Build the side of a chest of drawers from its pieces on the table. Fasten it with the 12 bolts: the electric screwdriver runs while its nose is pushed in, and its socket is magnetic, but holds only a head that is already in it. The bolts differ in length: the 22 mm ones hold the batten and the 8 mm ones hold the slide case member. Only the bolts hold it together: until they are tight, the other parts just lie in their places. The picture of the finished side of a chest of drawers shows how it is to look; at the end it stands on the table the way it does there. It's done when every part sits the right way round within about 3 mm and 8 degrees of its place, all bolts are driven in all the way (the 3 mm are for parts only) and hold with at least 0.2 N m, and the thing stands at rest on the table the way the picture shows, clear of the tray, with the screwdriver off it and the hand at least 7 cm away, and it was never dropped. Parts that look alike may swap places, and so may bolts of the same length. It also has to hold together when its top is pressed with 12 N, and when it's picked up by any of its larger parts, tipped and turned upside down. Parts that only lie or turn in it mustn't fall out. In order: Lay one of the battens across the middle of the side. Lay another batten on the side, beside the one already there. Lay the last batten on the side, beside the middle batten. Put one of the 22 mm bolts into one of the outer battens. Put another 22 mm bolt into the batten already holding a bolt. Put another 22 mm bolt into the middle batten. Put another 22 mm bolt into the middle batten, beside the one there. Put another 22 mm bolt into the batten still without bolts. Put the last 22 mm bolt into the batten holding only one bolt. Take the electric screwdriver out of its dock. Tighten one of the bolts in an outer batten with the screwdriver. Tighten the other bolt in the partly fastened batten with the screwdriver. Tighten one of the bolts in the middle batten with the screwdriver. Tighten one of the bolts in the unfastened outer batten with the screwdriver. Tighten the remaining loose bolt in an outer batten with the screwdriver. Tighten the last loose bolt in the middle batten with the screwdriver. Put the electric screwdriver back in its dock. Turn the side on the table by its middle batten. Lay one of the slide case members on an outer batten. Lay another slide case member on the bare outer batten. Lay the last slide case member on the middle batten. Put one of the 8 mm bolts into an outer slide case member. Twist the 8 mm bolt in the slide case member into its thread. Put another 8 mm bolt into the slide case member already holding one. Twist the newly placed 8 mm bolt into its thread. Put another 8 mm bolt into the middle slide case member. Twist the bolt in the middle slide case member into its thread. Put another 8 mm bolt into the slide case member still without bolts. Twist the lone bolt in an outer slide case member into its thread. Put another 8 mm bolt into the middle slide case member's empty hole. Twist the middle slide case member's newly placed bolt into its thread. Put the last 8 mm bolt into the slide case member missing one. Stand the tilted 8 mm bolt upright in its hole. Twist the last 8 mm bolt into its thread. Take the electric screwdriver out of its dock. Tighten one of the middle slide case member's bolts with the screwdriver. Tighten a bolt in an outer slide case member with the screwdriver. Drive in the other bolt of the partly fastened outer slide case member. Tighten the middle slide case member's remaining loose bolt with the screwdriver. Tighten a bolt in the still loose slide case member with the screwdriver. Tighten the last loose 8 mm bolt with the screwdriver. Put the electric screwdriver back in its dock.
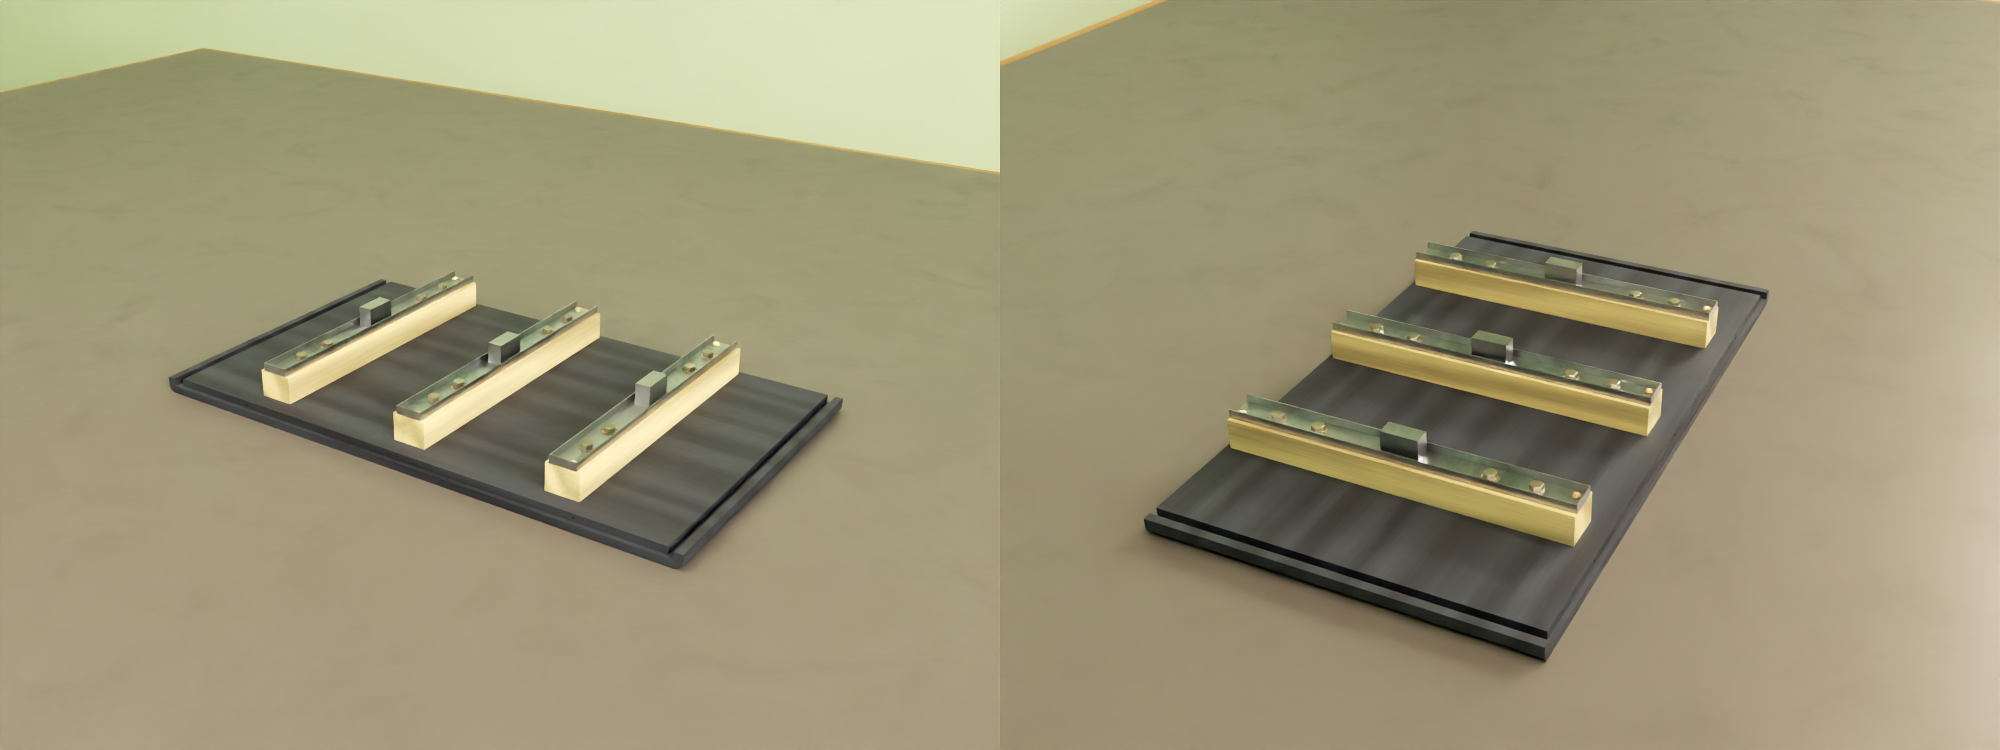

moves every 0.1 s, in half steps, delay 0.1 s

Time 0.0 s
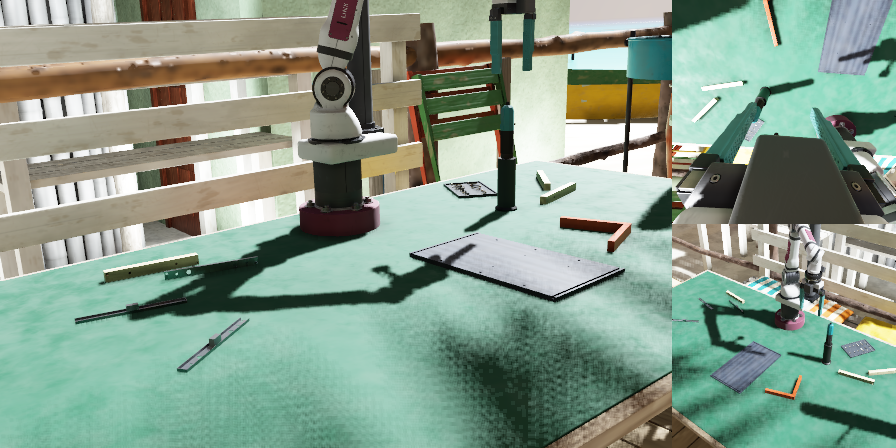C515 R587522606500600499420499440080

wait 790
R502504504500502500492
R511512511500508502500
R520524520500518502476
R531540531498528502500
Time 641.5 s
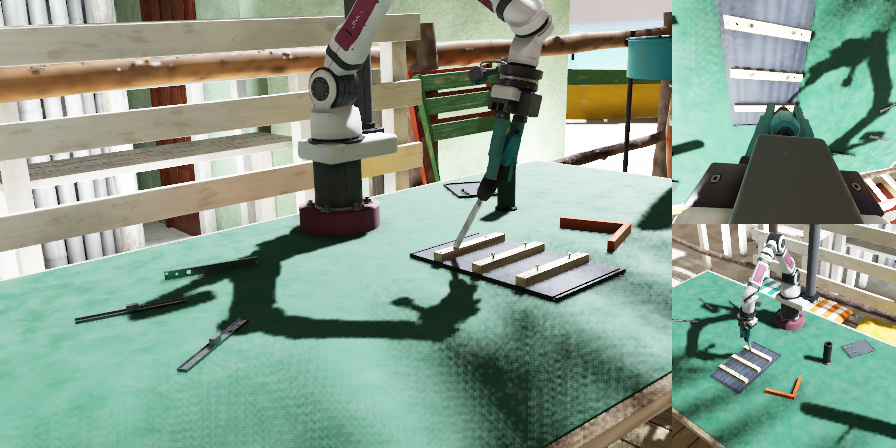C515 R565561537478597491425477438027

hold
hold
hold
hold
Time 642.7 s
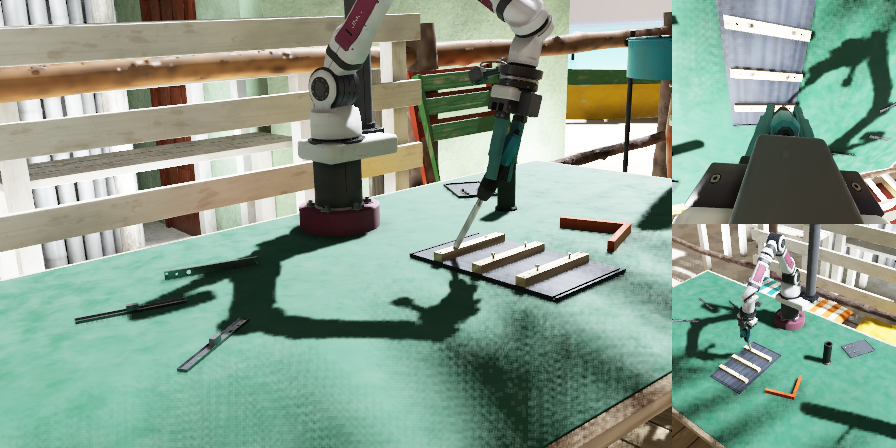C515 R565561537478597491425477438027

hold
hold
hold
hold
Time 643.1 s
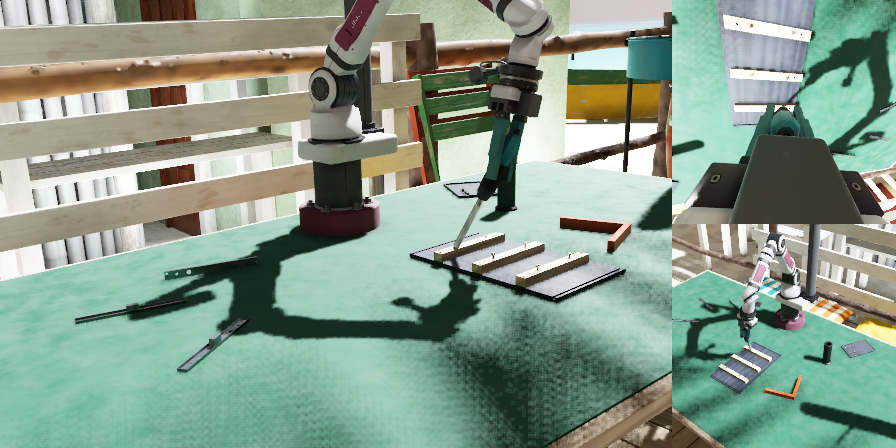C515 R565561537478597491425477438027

hold
hold
hold
hold
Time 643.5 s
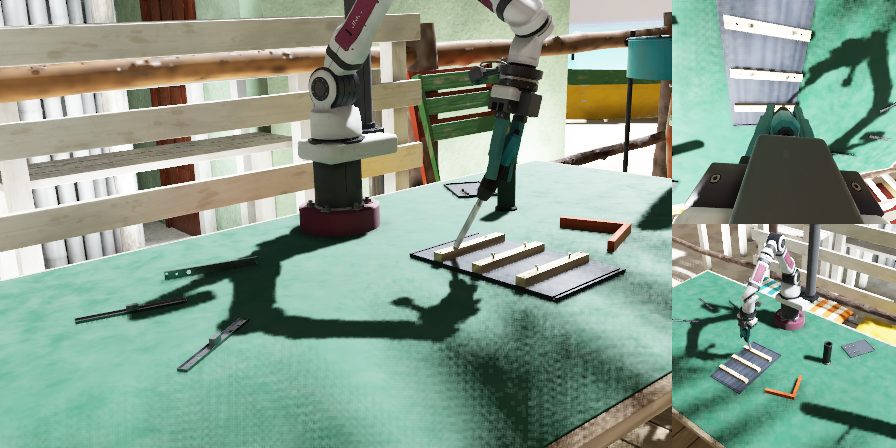C515 R565561537478597491425477438027

hold
hold
hold
hold
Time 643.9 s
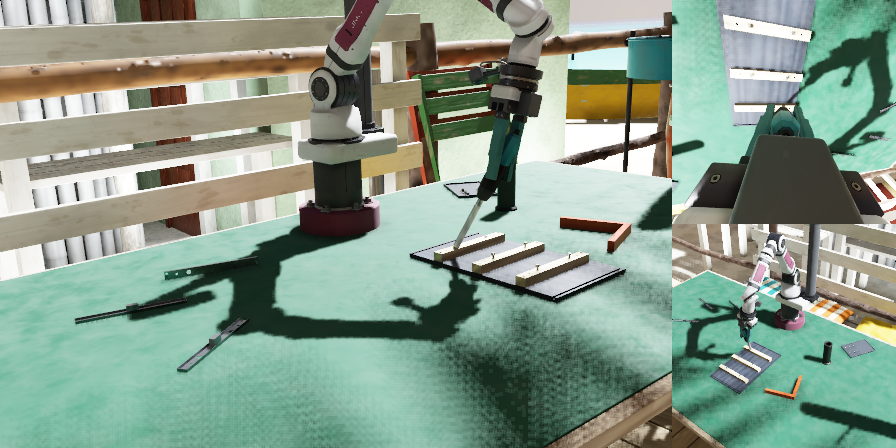C515 R565561537478597491425477438027

hold
hold
hold
hold
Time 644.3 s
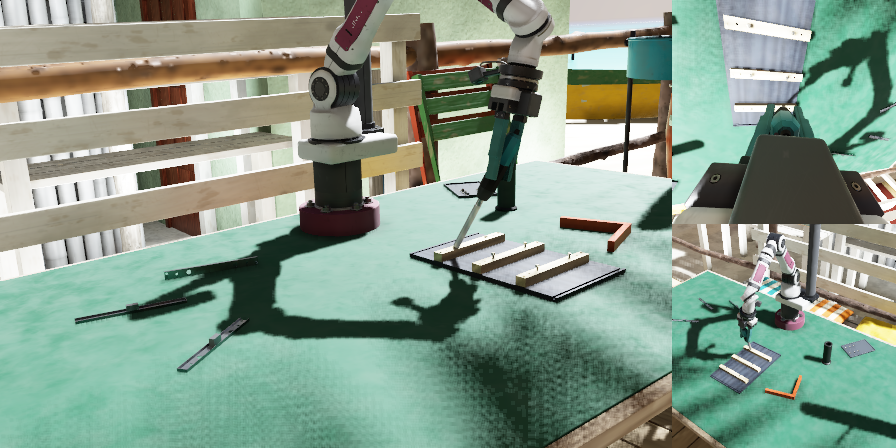C515 R565561537478597491425477438027

hold
hold
hold
hold
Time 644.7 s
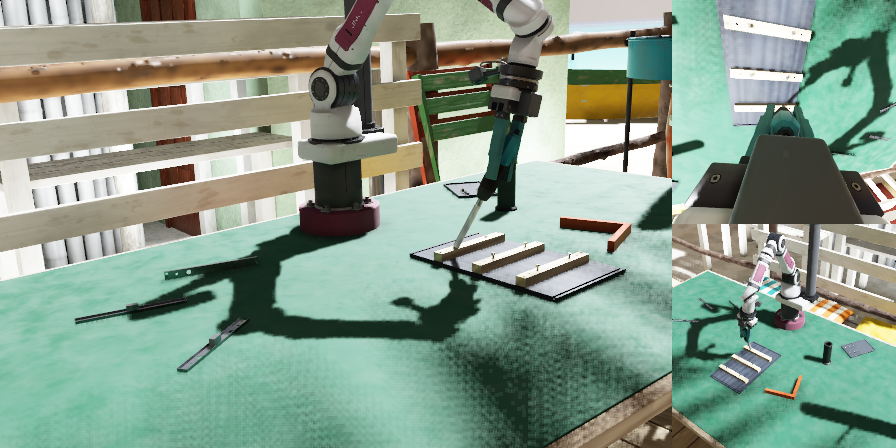C515 R565561537478597491425477438027

hold
hold
hold
hold
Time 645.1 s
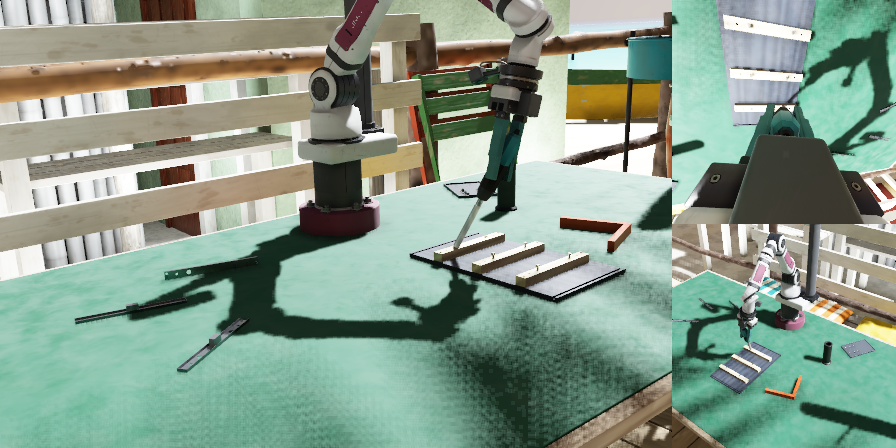C515 R565561537478597491425477438027

hold
hold
hold
hold
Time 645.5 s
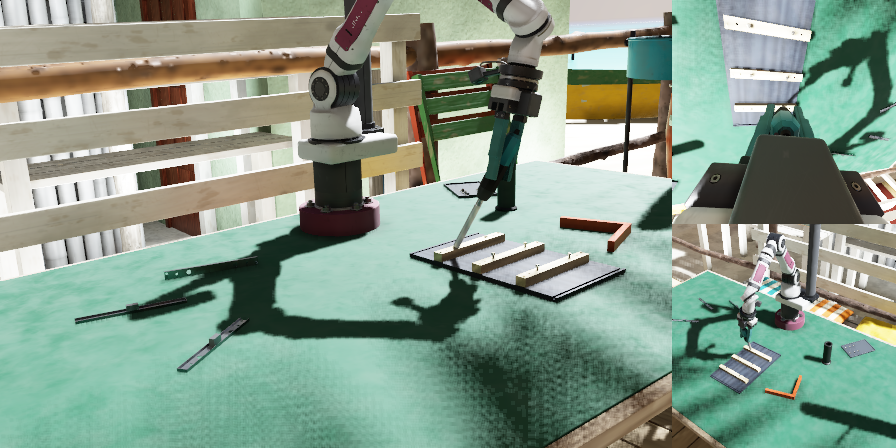C515 R565561537478597491425477438027

hold
hold
hold
hold
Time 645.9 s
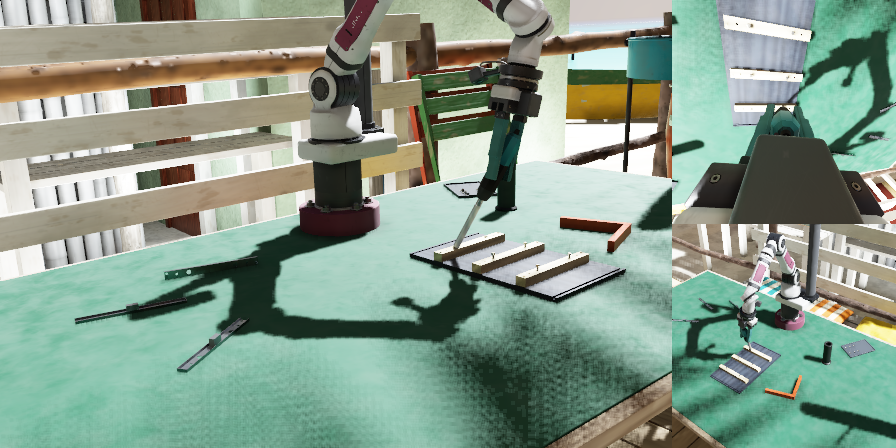C515 R565561537478597491425477438027

hold
hold
hold
hold
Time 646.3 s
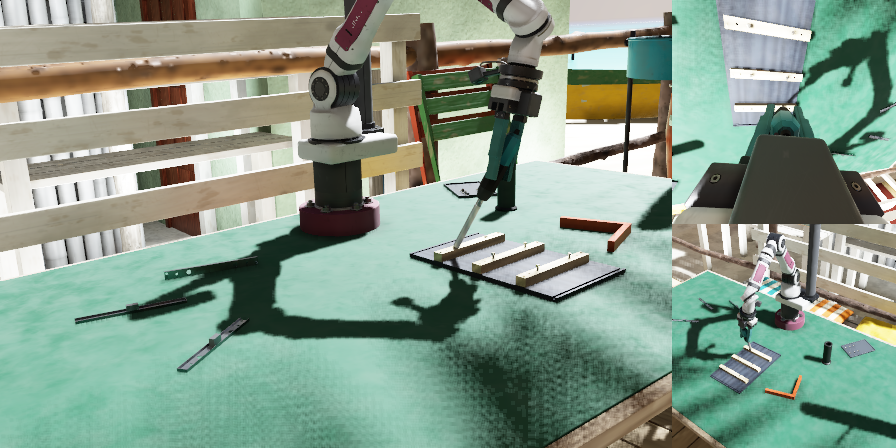C515 R565561537478597491425477438027

hold
hold
hold
hold
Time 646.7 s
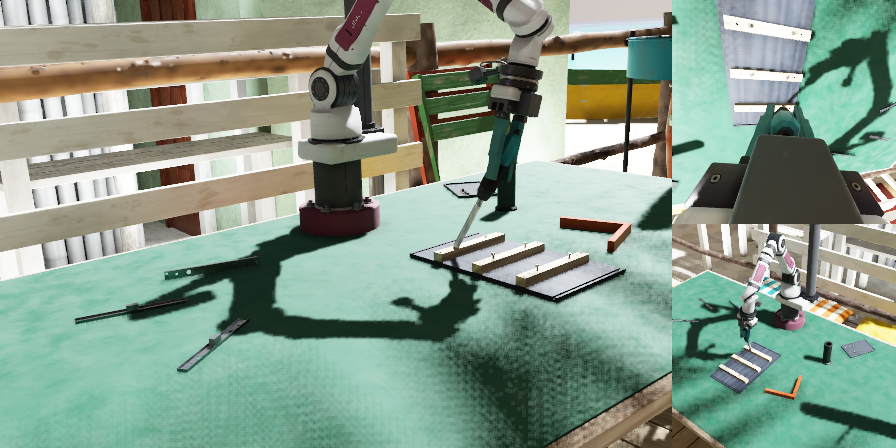C515 R565561537478597491425477438027

hold
hold
hold
hold
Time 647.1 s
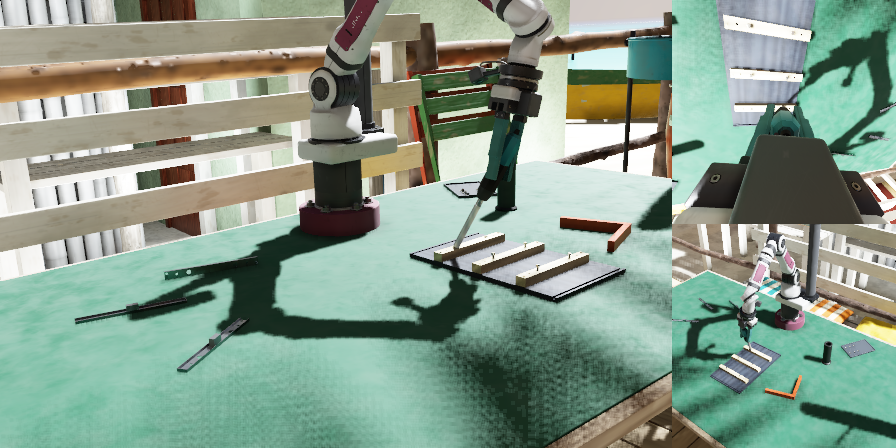C515 R565561537478597491425477438027

hold
hold
hold
R502492498498500496500
